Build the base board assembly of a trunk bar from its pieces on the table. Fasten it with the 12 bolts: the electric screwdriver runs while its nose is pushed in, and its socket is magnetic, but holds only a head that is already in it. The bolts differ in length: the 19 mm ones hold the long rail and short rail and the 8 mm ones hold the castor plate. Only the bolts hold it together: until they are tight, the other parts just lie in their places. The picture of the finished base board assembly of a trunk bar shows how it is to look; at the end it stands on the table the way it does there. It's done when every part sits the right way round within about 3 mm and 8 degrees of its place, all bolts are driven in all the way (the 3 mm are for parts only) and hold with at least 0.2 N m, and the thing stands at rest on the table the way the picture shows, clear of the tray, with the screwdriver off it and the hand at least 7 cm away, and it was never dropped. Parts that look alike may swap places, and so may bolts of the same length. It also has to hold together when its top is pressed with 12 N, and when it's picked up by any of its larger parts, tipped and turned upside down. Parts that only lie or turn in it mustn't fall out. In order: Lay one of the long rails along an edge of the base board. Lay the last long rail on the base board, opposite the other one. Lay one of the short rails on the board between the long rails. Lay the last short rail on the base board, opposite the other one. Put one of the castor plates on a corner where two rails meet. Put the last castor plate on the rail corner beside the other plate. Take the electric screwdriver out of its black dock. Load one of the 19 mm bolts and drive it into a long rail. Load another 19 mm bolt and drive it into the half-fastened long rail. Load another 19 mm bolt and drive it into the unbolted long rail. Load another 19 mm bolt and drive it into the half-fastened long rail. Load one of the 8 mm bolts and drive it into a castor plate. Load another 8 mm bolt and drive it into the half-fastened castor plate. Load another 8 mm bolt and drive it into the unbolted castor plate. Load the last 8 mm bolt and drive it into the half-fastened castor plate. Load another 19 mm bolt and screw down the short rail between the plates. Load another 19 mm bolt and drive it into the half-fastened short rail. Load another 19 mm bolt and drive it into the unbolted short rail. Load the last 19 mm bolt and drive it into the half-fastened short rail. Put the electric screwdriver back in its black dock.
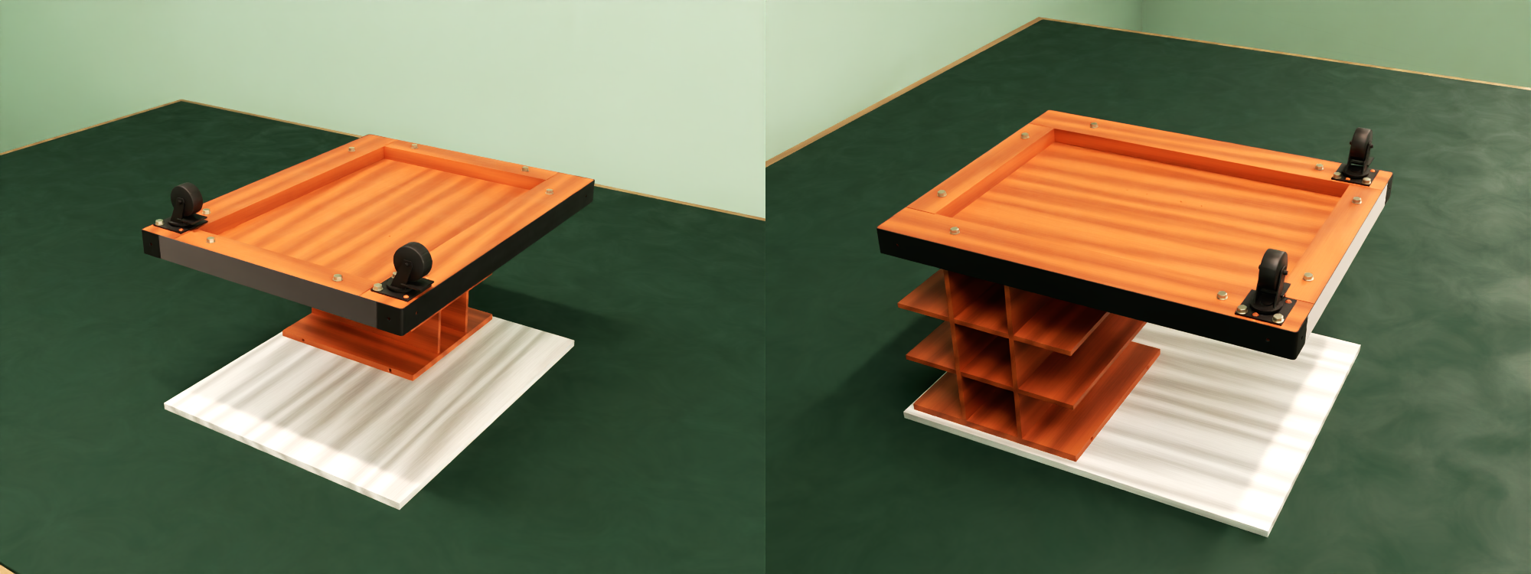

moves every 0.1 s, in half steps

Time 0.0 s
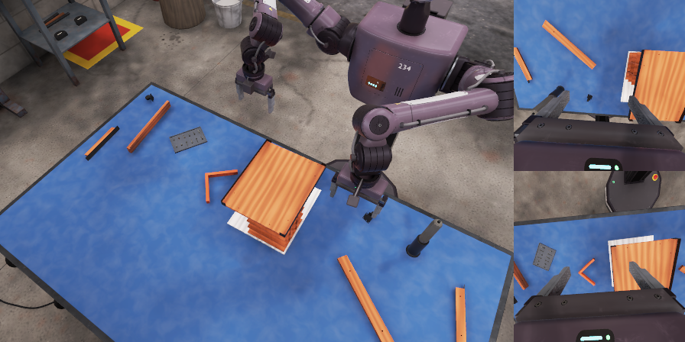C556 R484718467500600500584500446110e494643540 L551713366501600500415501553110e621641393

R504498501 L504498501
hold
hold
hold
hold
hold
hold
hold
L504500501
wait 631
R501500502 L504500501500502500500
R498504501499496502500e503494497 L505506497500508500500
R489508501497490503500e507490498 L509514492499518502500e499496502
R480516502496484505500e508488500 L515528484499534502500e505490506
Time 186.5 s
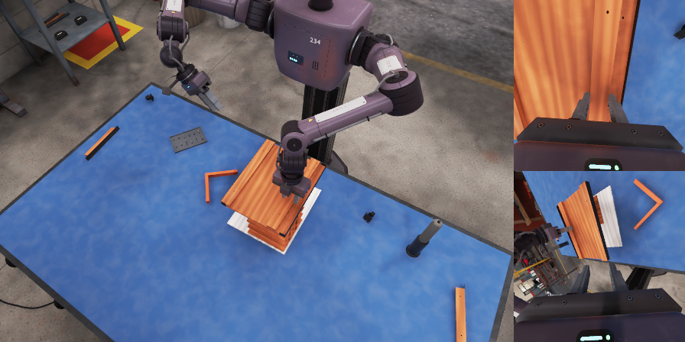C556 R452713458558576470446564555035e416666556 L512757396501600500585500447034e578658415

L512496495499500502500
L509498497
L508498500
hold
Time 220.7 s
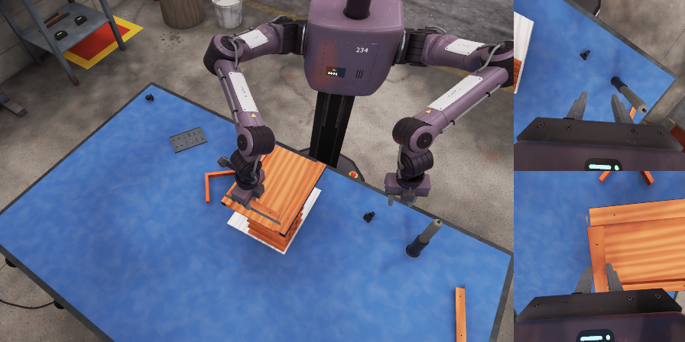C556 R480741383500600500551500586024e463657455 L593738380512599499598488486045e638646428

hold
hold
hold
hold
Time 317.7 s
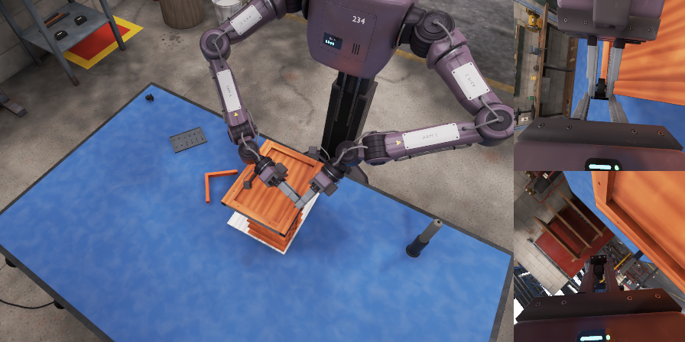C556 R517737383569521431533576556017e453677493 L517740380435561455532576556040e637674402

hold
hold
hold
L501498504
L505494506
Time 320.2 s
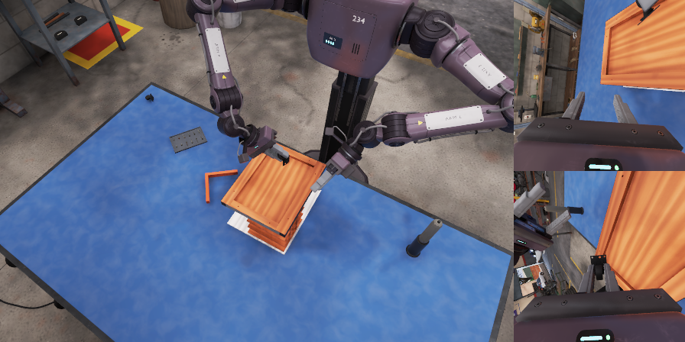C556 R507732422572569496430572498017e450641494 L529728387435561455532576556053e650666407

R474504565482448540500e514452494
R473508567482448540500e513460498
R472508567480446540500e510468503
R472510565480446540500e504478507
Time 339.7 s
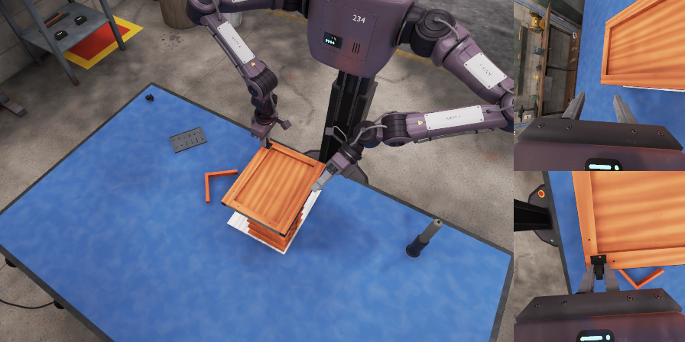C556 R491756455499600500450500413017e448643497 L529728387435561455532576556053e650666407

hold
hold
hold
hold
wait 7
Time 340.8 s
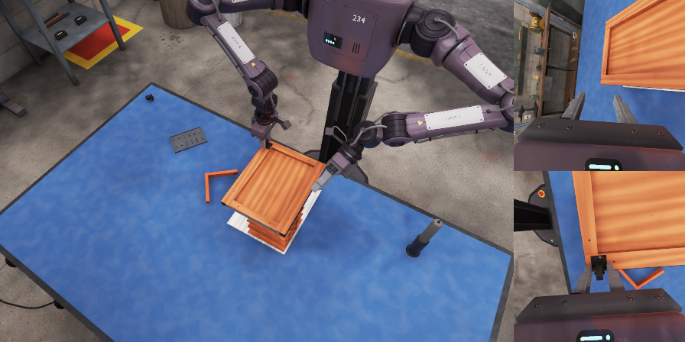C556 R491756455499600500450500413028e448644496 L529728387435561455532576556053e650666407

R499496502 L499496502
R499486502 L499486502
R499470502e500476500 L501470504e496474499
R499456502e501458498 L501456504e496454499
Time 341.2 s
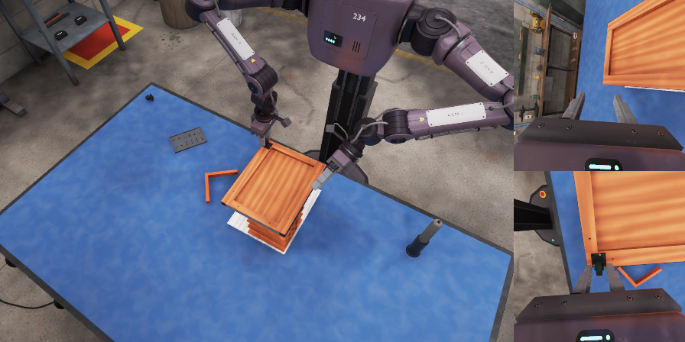C556 R491751454499600500450500413028e448641497 L529723387434561455532576556053e650663407

R501446502e501446496 L501446502e494444498
R501442504e499442496 L501442502e496440499
R499440502e499440496 L499438502e496438501
R499440502e499442496 L499440502e496440501
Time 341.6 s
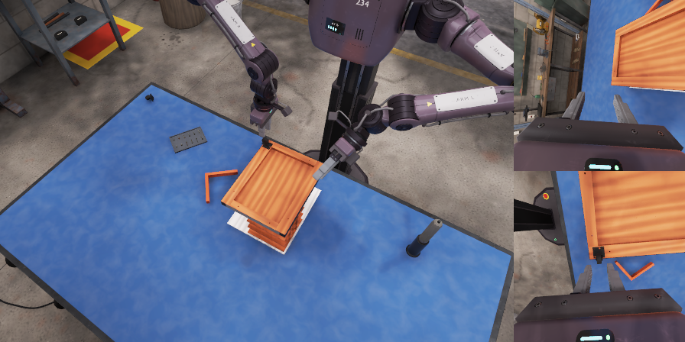C556 R491738454499600500450500413028e448628497 L529710387434561455532576556053e650650406

R501448502e497448495 L499448502e497446503
R501458502e495460494 L499458502e497458503
R499472502e495474494 L499470504e497470503
R499486502
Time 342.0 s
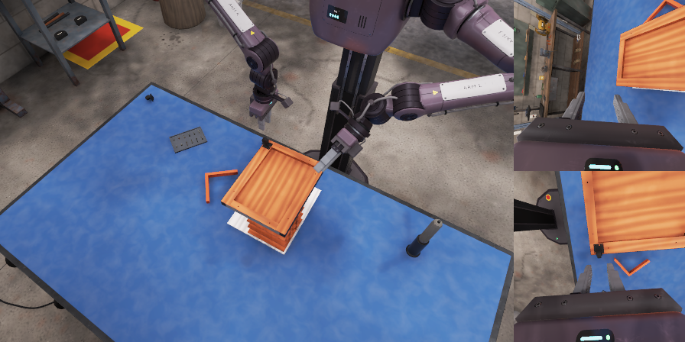C556 R491730454499600500450500413028e448619497 L529702387435561455532576556053e650641406

hold
hold
hold
L501496502
hold
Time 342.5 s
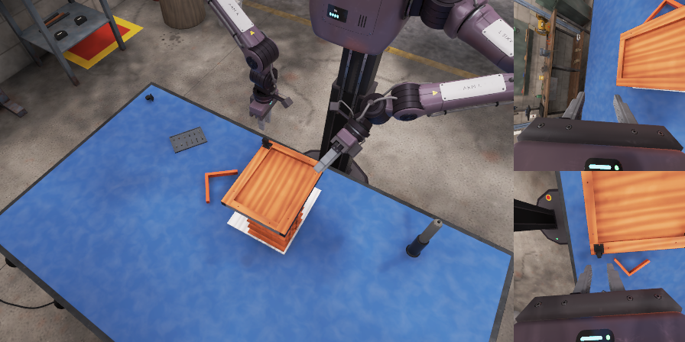C556 R491730454499600501450500413028e448619497 L529703387435561455532576556053e650641406

hold
hold
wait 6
R496502507500504500500
R490506514502512501500e488522517
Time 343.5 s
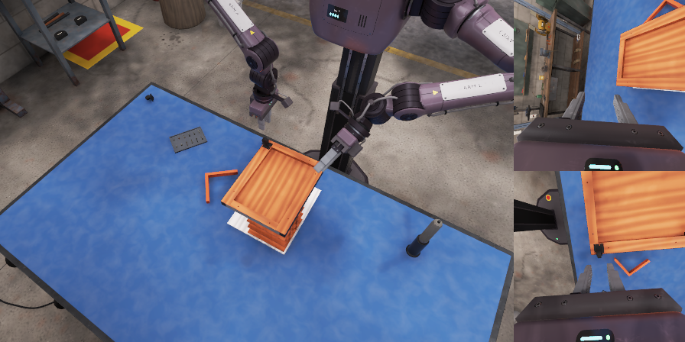C556 R491730455499600501449500414028e448619498 L529702387435561455532576556053e650641406

R477512527506524500500
R460520542509540497500
R449524551511552497500e475536555
R442530560513560498500e475546563
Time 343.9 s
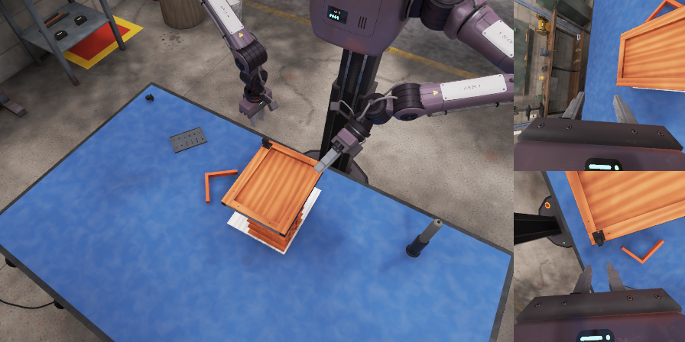C556 R483734462502600507427506432028e443626507 L529702387434561455532576556053e650641406

R440532561515564498507 Le496498499
R438534559515564500500
R441534557515564500517
R442534555512564502500
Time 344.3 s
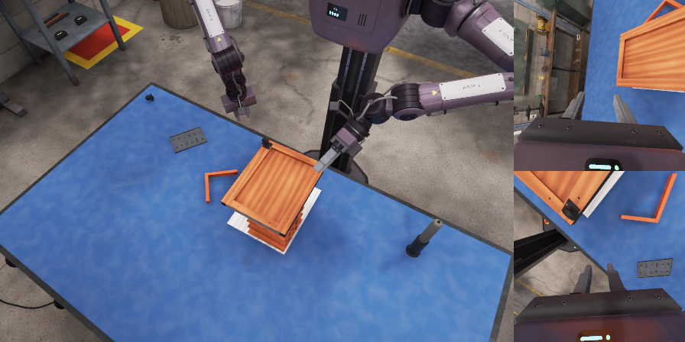C556 R470742475509598516404512476029e440632521 L528702387435561455532576556053e650641406

R444538554512564502525
R446540553512564502500
R445542550511564503500
R446544548509564505500
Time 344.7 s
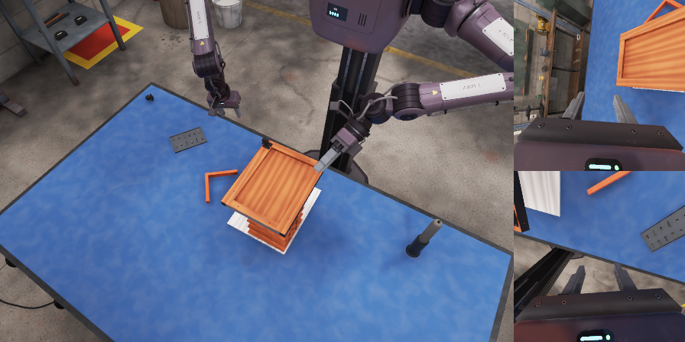C556 R457751487516597519404511526054e440636530 L528702387435561455532576556053e650641406

R446546546507564504500
R444548548507564504500
R444550546507566504500e503518511
R447552545507566504500
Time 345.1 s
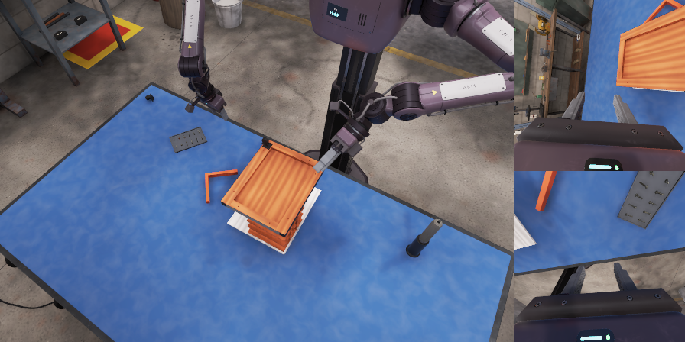C556 R445762497522596515428506569054e440640536 L528702388435561455532576556053e650641406

R447554543505564504500
R449554543503564503500
R452552540503562503500
R455548539503558503500
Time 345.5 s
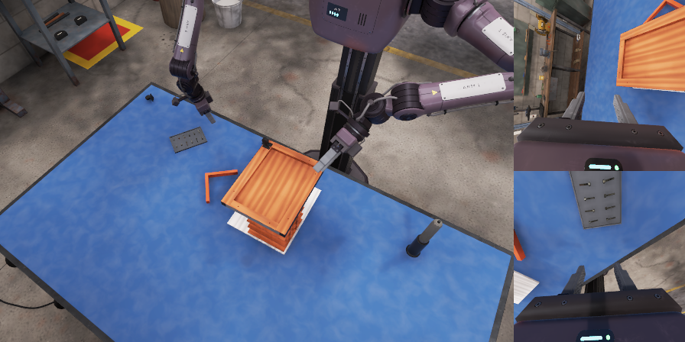C556 R433775506526596507470501595054e442647538 L528702387435561455532576556053e650641406

R464538531501546502500
R477524520501530502500
R489512509501516502500
R497504503
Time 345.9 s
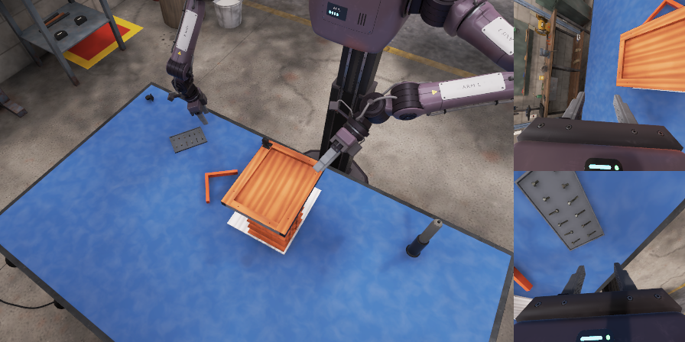C556 R427781511526596502495499600054e443652538 L528702388435561455532576556053e650641406

hold
hold
hold
hold
B500499500
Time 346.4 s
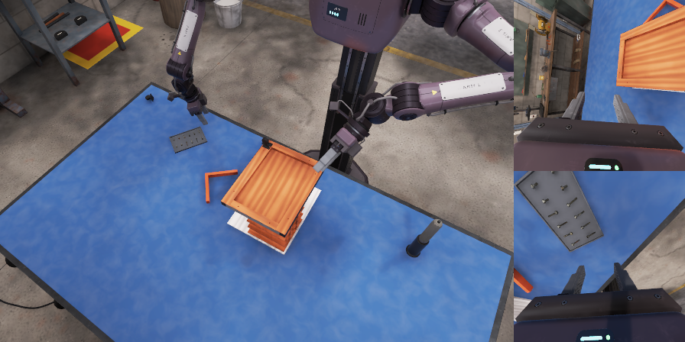C556 R427781511526597502495499600054e443652538 L528702388435561455532576556053e650641406

B500494500
B500486500
B500477500
B500469500
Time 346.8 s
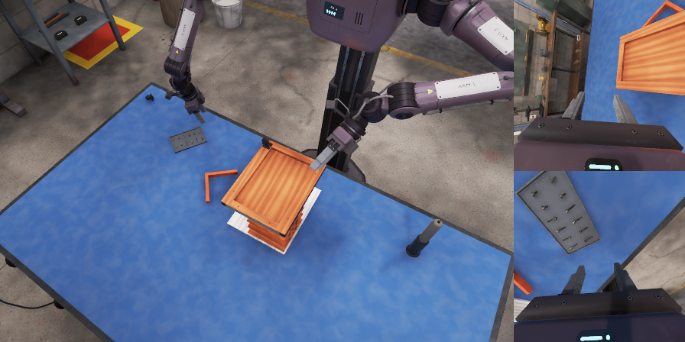C556 R423781513525597502495499600054e438652541 L525703390434561456532576557053e645641409

B500462500
B500456500
B500451500
B500448500
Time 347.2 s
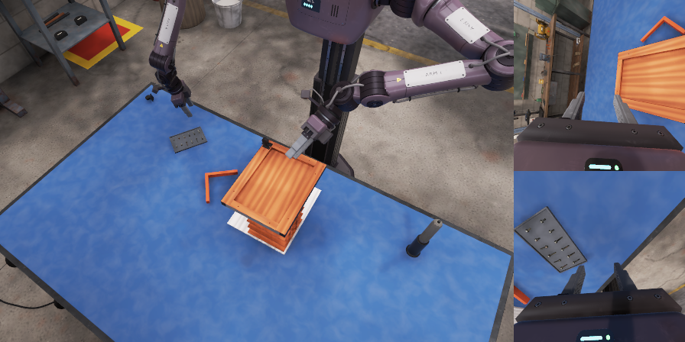C556 R406781524526597502495499600054e423652552 L508702401435561455532576556053e629641420

B500445500
B500442500
B500441500
B501442500
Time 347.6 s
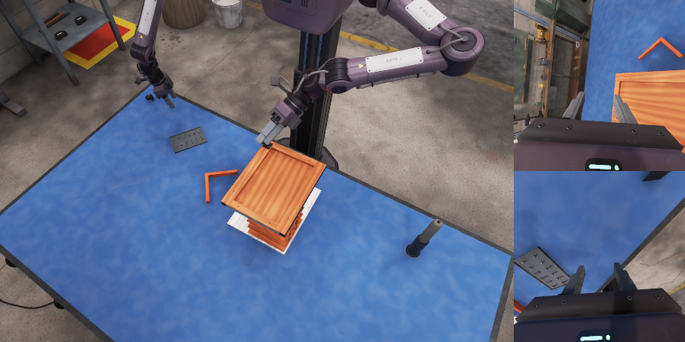C556 R385781538526597502495499600054e401652565 L487702414435561455532576556053e608641433

B501444500
B500447500
B500452500
B500457500
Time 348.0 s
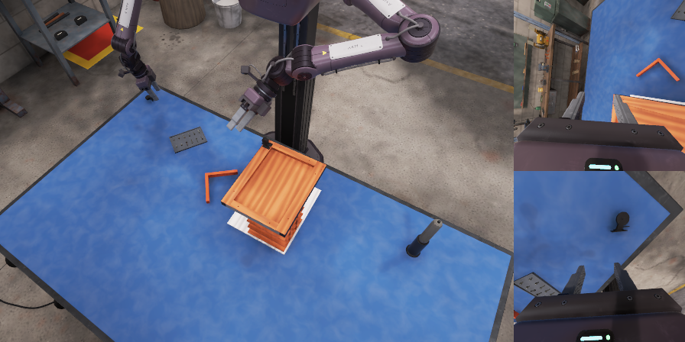C556 R365782550526597502495499600054e382652578 L466702427435561455533576556053e588641446

B500462500
B500469500
B500477500
B500485500
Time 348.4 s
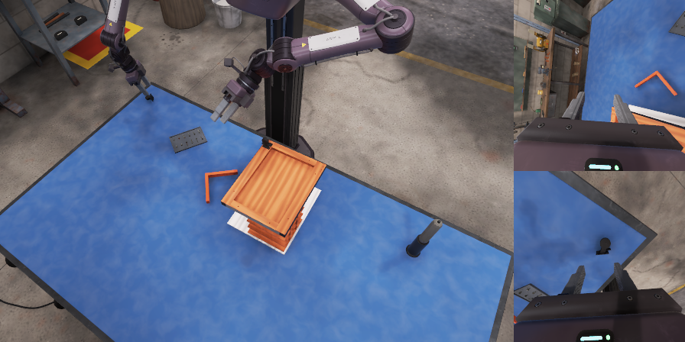C556 R353782558526597502495499600054e370652586 L454702435435561455533576556053e576640454

hold
hold
hold
hold
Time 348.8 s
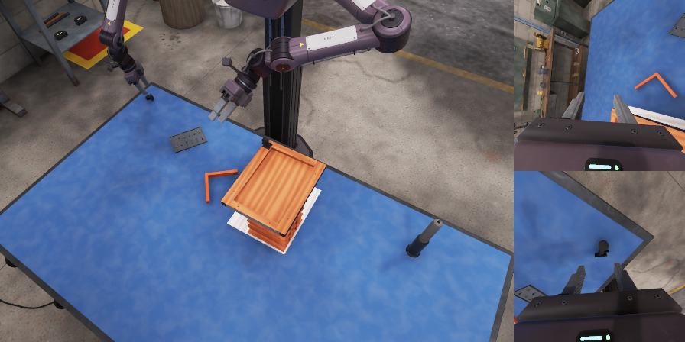C556 R352781558526597502495499600054e368652586 L454702435435561455532576557053e575640455

hold
hold
hold
hold
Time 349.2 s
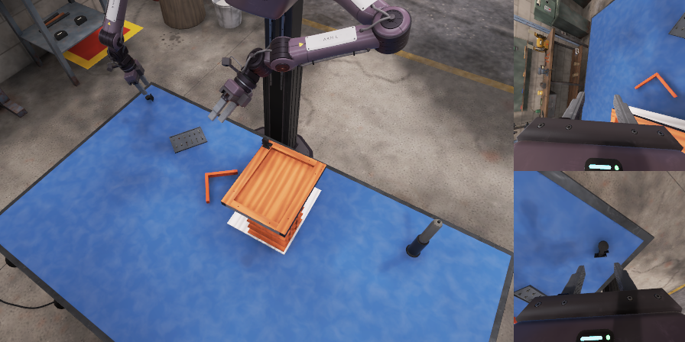C556 R352781559526597502495499600054e368652586 L453702436435561455532576556053e575641454

hold
hold
hold
hold
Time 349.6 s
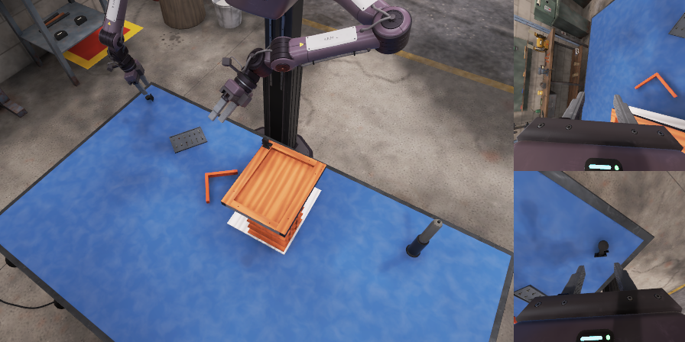C556 R352781559526597502495499600054e368652586 L454702435435561455532576556053e575641454

hold
hold
hold
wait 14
R504500501
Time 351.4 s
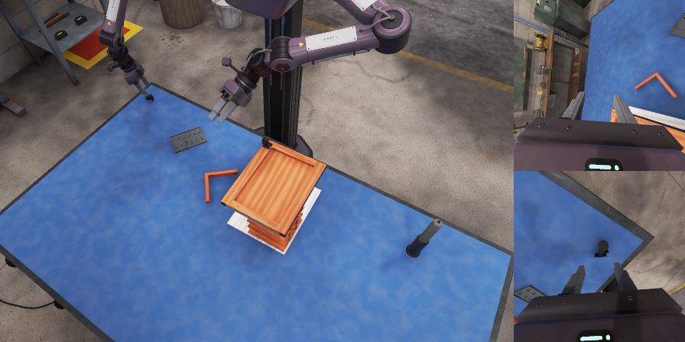C556 R352781559526597502495499600054e368652586 L454702436435561455532576556053e575641454

R505510504
R507522504
R511534505
R515544505498498499500
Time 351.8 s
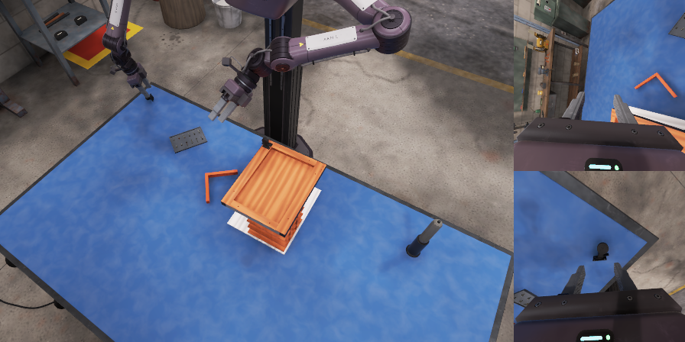C556 R353788559526596502495499600054e369655584 L454702436435561455532576556053e575641454

R515542505
R511532503
R510524503
R506516502
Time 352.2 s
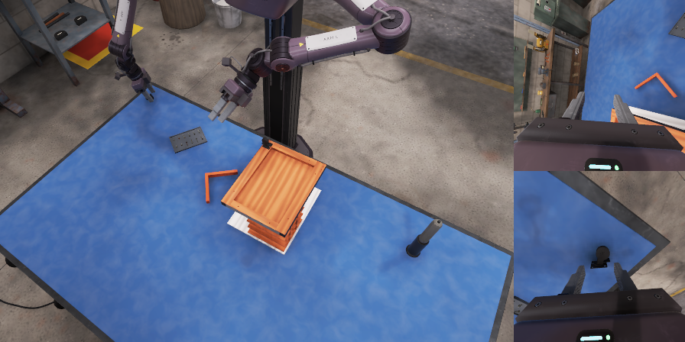C556 R356795560527596502494500600054e372662581 L454702435435561455532576556053e575641454

R506510502
R504504501
hold
R502500501
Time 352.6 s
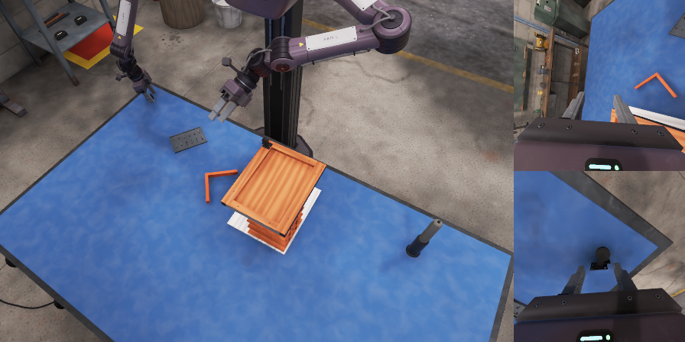C556 R356796560526596501494500600054e372663580 L454702436435561455532576556053e575641454

R502500501500500500460
R502498501500500500460
R502496501500500500460
hold
hold
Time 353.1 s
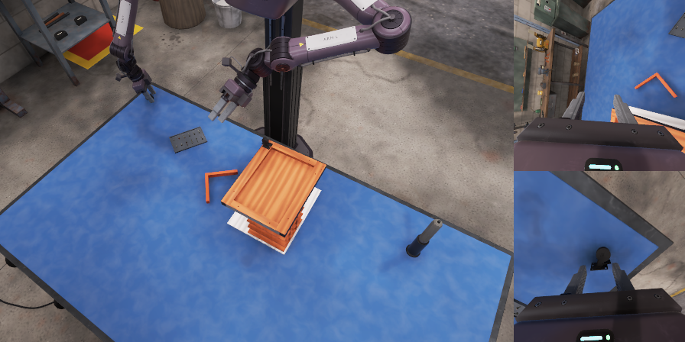C556 R356796560526596502494500600041e372663580 L454702435435561455532576556053e575641454

R502498501500500500460
hold
hold
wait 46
R504492501 L501500502501500502500
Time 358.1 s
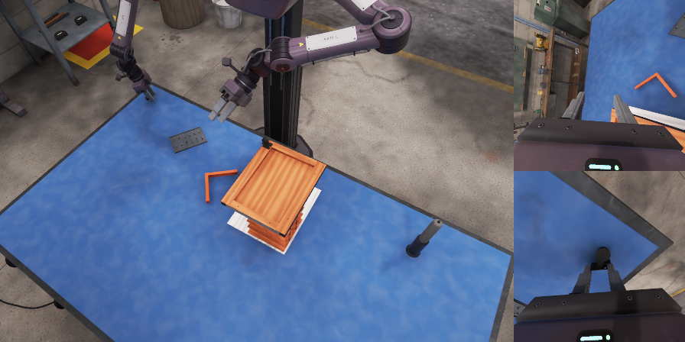C556 R356796560527596502494500600029e372663580 L453702436434561455532576556053e575641454

R504480501 L498500506503500505500
R502462501 L492502512506500508500
R499444502 L486502519510502516500
R502434501500502500500 L478506525515502521500
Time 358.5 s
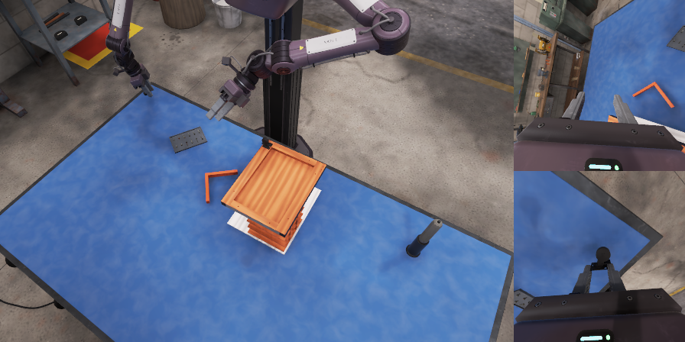C556 R356787560526597501495500600029e370656585 L450703438429558460526575561053e575642455

R507432498499504498500 L470508531519502527500
R516436480496514493500 L462512537522502532490
R530442455492530485500 L460516536523502536500
R543450434487546479500 L458520535524502537482
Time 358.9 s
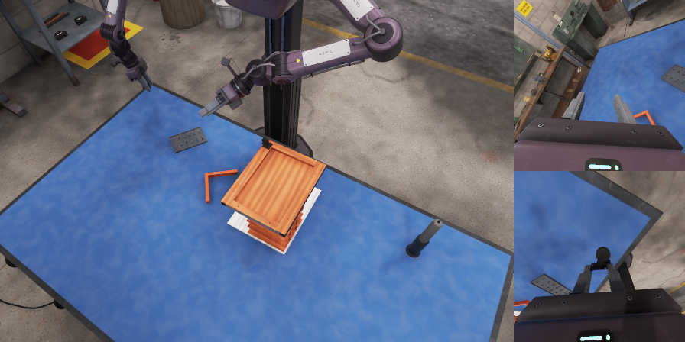C556 R360773553533594492511504599029e368648593 L441707446416545469510568573053e572648455

R550454419484556476500 L459522533524502537500
R553456414483558472500 L460526534524504537500
R551456413484558470500 L462532535523504536500e456552499
R549456414487558467500 L462536535523502534500
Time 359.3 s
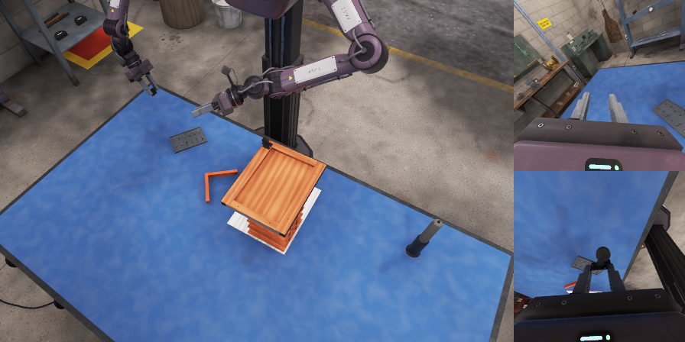C556 R371764534542584465554508584029e370646599 L432713453406526478495553584035e565659455

R547456414488556463500 L463538533522502532500
R546456416487552459500 L466540529520502531500
R545458422488550457500e502510501 L469538526520502529500
R544460423491548453500 L476534524518502524500
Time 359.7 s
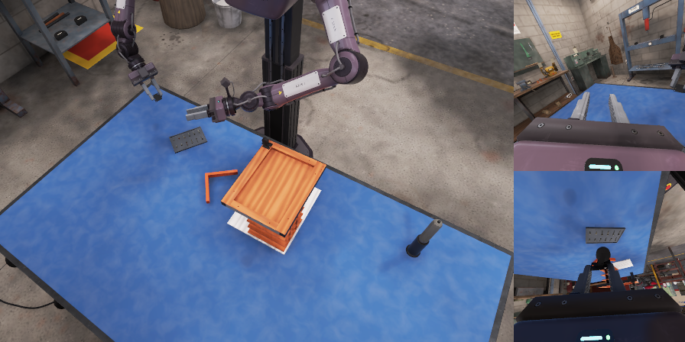C556 R380755516547566441582491556029e371648602 L424722459402507483486537592035e554673459

R545458422490546451500 L482526518513500519500
R542460423490544449500 L488518511509500513500
R541462425491540445500 L493512508505500510500
R539464426492538443500 L498508506
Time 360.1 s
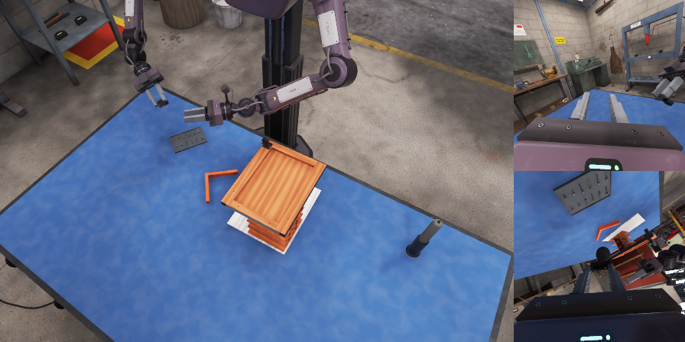C556 R389747499547542423586459530029e372654601 L421726462401499483483529594035e549681463

R536466427490536443500 L501504502501500502500
R532466430488532442500
R530466430489530440500 L504498501
R532466430489526440500
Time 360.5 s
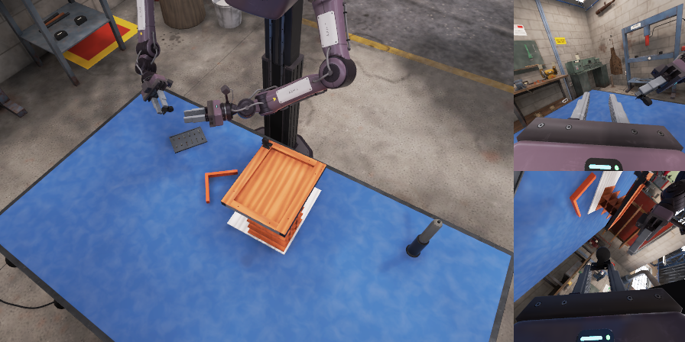C556 R395739482540515410565425516029e377667598 L421726462402498483483529594035e548682464

R532466430487522438500
R531466432484518437500
R528466433481516438500
R525468437482514440500
